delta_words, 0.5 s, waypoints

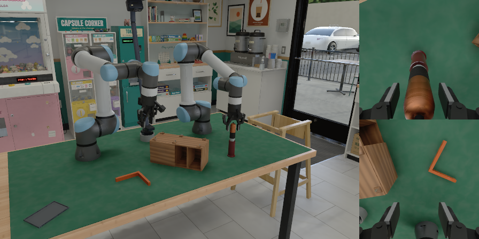R -160 459 1330, -11 99 12, -55 4 -83, 55. L 316 574 1563, 0 100 -1, -98 -1 -19, 55. Camera 758, 0 32 95, 100 0 0

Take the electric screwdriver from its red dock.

R left 73 up 17 near 31 tipnear 7 cw 37 tipleft 1 L right 0 tipaway 0
